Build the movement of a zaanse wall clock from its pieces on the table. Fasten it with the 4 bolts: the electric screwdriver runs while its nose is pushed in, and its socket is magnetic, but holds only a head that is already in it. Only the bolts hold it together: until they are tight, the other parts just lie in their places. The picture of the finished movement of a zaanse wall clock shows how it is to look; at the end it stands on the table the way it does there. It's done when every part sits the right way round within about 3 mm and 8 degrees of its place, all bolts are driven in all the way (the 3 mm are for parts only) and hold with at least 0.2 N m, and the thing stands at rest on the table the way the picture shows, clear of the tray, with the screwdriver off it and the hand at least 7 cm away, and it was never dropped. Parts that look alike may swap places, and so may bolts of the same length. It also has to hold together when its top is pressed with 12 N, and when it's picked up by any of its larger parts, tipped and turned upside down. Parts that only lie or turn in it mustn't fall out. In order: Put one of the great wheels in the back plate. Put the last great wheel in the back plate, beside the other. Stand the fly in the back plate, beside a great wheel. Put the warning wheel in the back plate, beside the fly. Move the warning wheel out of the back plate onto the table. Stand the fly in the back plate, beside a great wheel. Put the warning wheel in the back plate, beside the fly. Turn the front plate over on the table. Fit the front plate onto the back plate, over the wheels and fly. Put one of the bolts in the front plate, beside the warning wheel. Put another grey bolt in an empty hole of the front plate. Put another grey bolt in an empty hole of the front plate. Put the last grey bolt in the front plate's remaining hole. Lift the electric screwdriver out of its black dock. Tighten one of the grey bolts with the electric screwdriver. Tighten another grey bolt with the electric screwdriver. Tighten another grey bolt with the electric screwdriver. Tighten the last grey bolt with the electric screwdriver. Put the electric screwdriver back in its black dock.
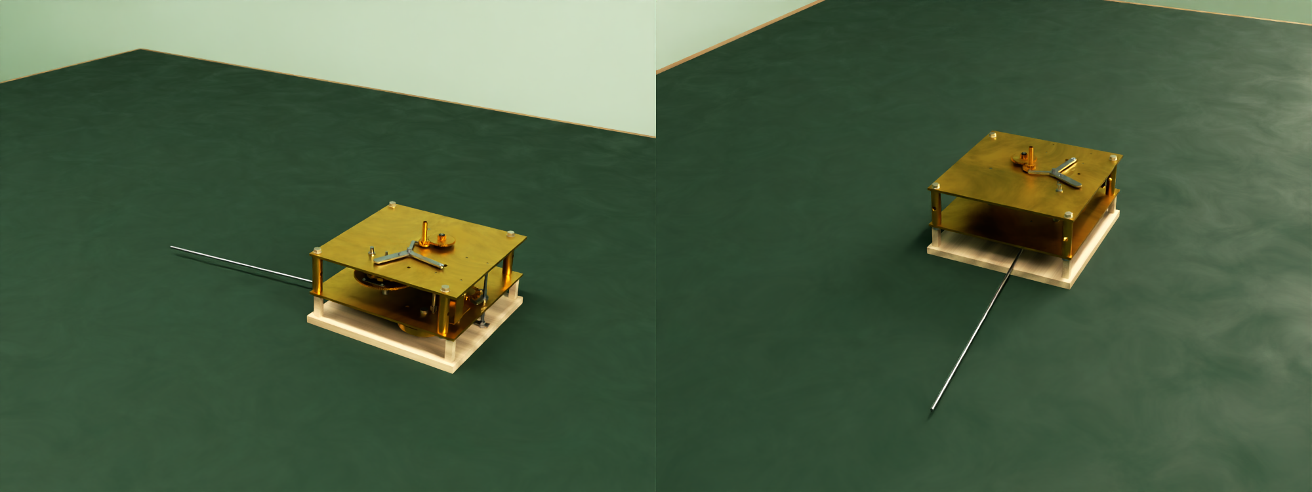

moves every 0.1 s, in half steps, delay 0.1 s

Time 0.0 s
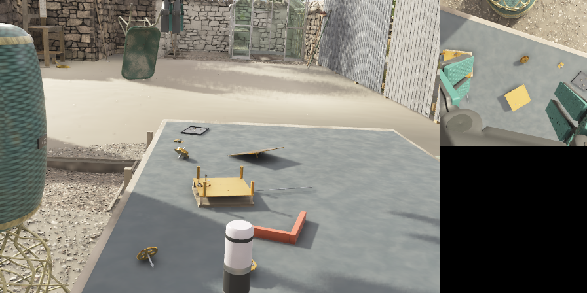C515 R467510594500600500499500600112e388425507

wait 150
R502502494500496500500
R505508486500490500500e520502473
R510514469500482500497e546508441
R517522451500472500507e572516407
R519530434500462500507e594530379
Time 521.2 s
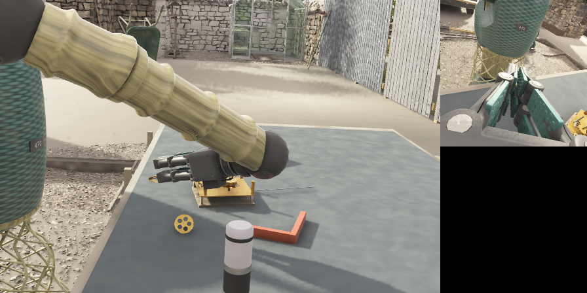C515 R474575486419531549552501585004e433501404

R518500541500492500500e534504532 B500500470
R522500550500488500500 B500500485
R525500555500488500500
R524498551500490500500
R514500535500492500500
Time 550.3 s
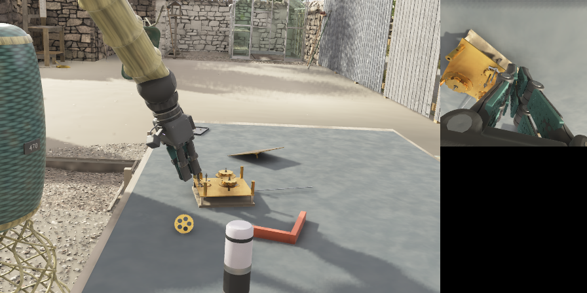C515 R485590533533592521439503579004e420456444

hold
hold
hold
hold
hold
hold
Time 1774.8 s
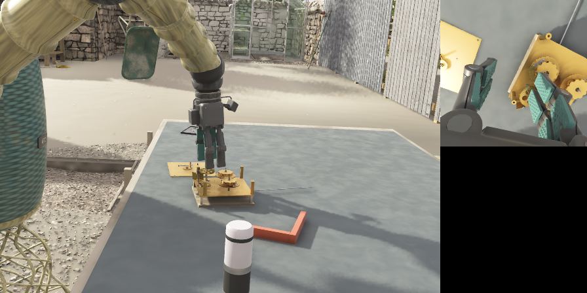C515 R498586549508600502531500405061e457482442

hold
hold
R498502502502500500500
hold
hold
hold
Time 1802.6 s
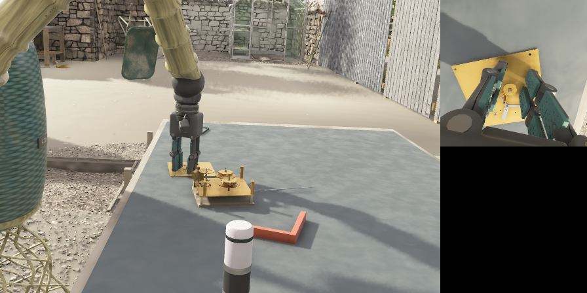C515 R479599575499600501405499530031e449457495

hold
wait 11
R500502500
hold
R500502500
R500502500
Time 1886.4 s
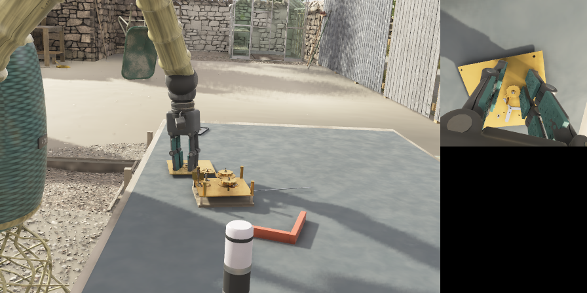C515 R480597575508600497405508531032e443452501

R500458500
R498468500
R500480500
R500492500
hold
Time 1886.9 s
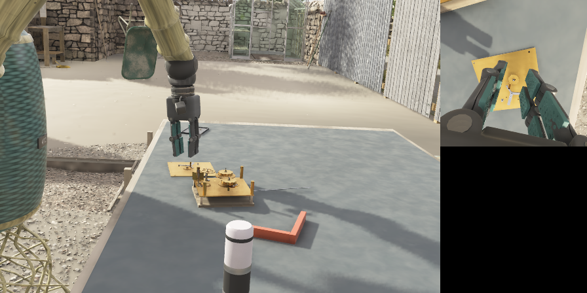C515 R480588575508600497405508531031e439448496

hold
hold
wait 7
R500498500
R500490502
R500482502
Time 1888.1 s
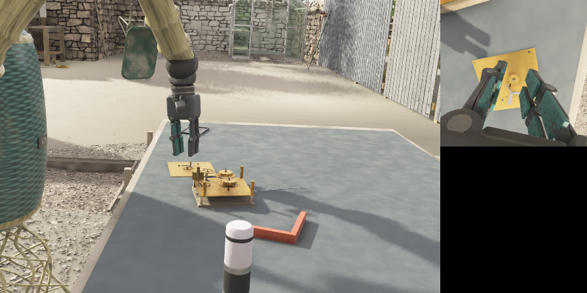C515 R480587575508600497405508531031e439448496

R500474500
R500472498e493494484
R502476500
R502482500
hold
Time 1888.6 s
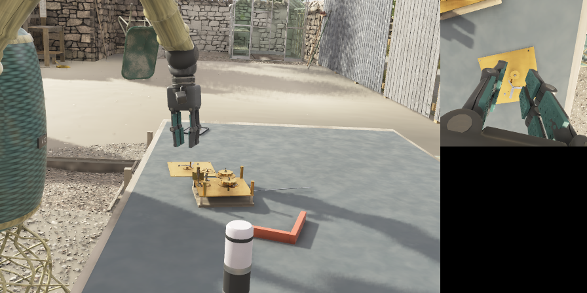C515 R480581575508600497405508531031e437447493

hold
hold
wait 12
R500498496498492500500
R501498488498482500505
R500498478500472500500
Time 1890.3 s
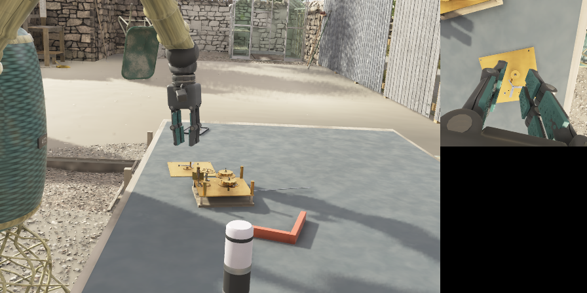C515 R480580575508600496405508529031e437447492

R502498472498460498505e514516445
R504496466498450498500
R505496464498444500505
R503498460496442498500
R503498460496440498505
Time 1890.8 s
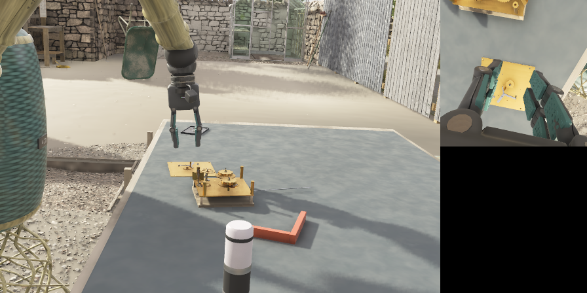C515 R481579567509600499401509489046e441451477

R503496460496440498500
R503498458496442498504e511530429
R503496460496442498500
R503496460496442496505
R503498460494442496500e503530436
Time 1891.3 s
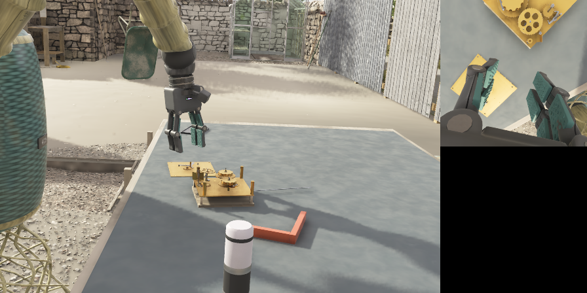C515 R482578555512599501423510436056e443459457

R503496462494442496504
R503498462494442496500
R503498460494442496505
R503496460494440496500e493536436
R503496460494442496504
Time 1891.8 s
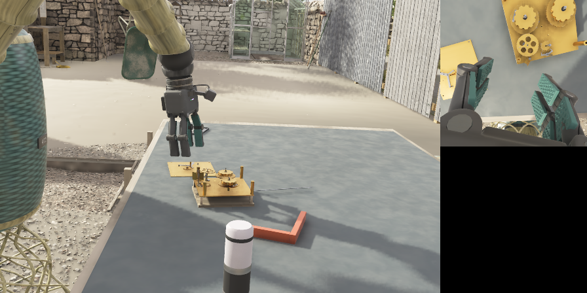C515 R483577544514599503470507405072e443467440

R503498462494444494500
R504502466494446494500e492532448
R502510470494454496503
R502518474496466498500
R501524486496478498500
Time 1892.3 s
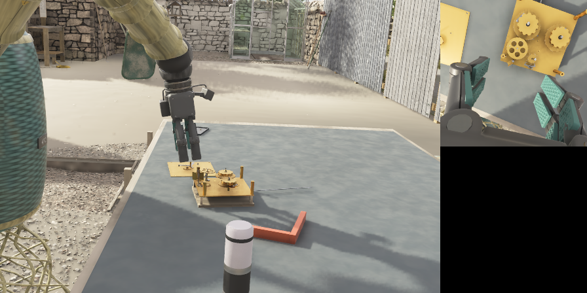C515 R484578534516599506522502402079e440476425

R502524494498488498500
R500520498
R500514500
hold
hold
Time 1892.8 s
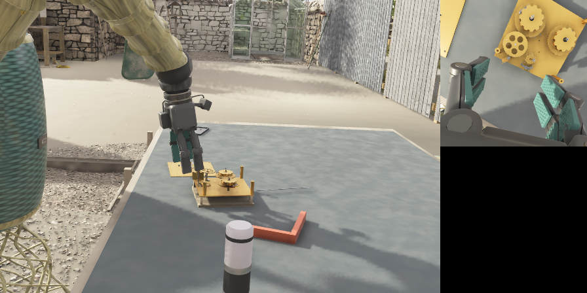C515 R484584531516598506533500406079e442479423

R498500500
hold
hold
hold
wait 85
R502500504
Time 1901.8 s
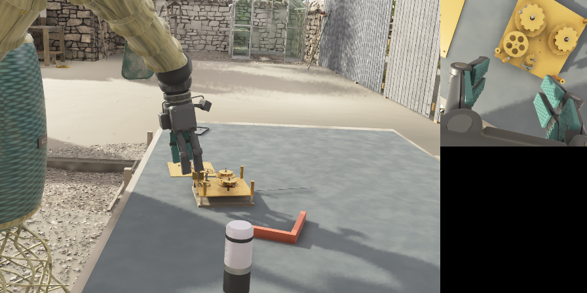C515 R484584531516598506533500405079e442479423

R505500508500500500496
R507498516498500502500
R510498523498500502492e518502521
R514498531
R514498533500500502496
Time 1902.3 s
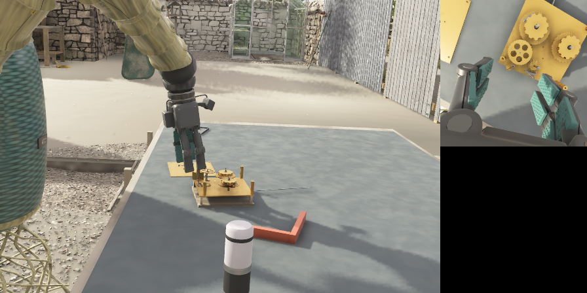C515 R486584535515599505533500405071e444479426

R517498537498500504500
R517498537498500504496
R517500535
R514502531500500502500
R512504525
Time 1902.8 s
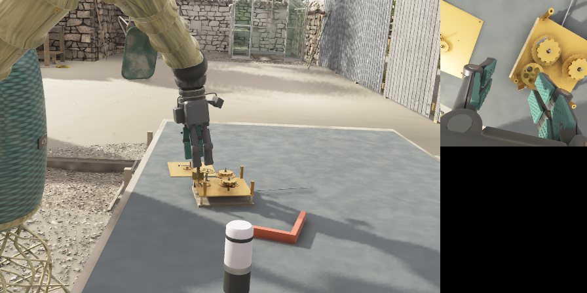C515 R490584545512599504533500405062e450478437

R507504518e515506515
R505504510500500500500
R502504502500500500503
R500504500500500500503
R498500500500500500496
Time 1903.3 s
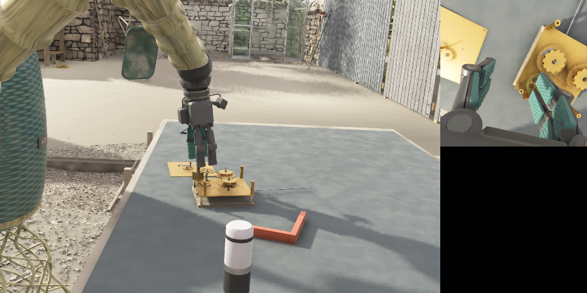C515 R492585548512599504533500405065e454479441

hold
hold
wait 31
R500502500
hold
hold
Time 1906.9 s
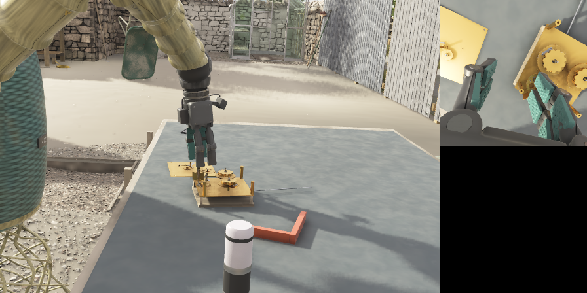C515 R492585548512599504533500405060e454479441

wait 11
R500502500
hold
hold
hold
hold
hold
hold
hold
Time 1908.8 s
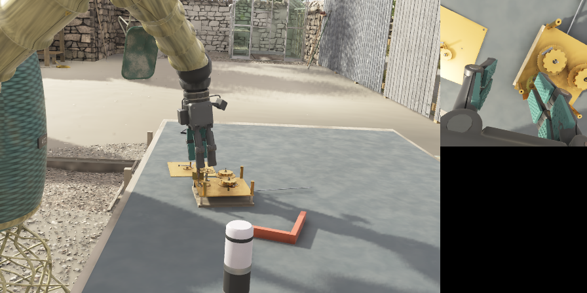C515 R492585548512599504533500405060e454479441

hold
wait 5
R500502500
hold
hold
hold
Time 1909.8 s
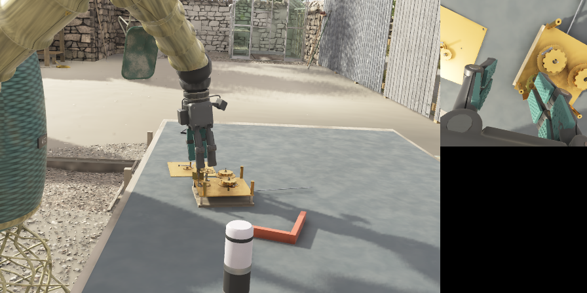C515 R492585548512599504533500405060e454479441

hold
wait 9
R502502500500506500500
R504502498500514500500
R502502500502512500500
hold
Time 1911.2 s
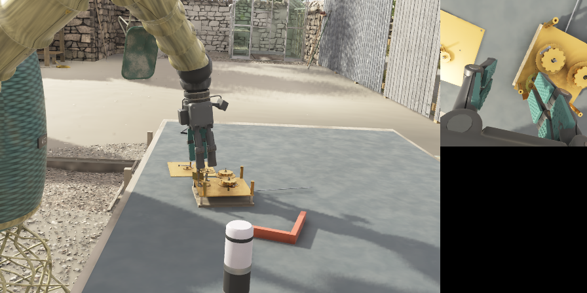C515 R492586548512599503528499404060e454478442

R500502500
R500502500500500500500
hold
hold
hold
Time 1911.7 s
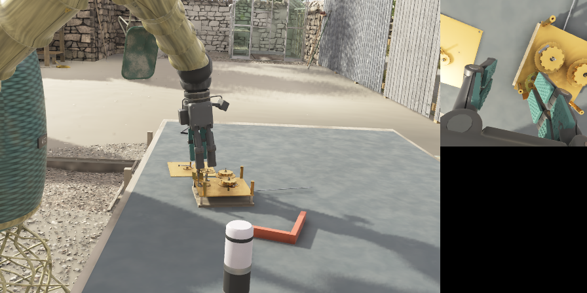C515 R492586548512599503526500403060e454478442

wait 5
R500498502
R500494502
R500494500
R500496500
hold
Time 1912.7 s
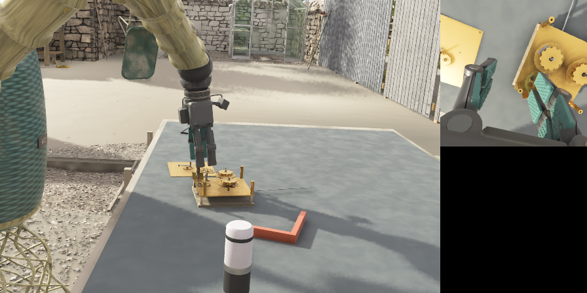C515 R492585548512599503526500403060e453477442

hold
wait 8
R498498500500500500504
R498496496
R493496490500498498500
R488496479
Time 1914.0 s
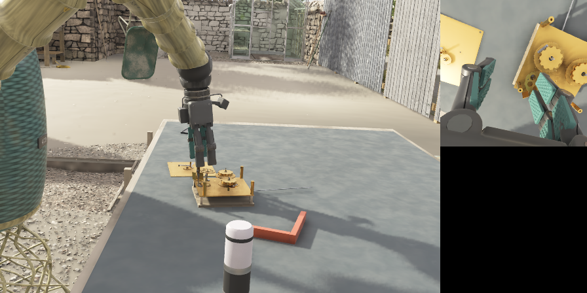C515 R492584547512599503526500403064e453477441

R484496467502496498508e479506459
R479498457502494496500
R474500452502494496504
R475500458502494496500
R479500463e475508458
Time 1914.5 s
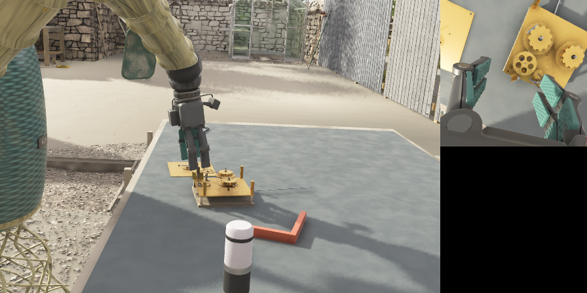C515 R487584538515599505530500405078e446478430

R486500473500498498500
R493500484
R496500496498498500500
R498500500498498500505
hold
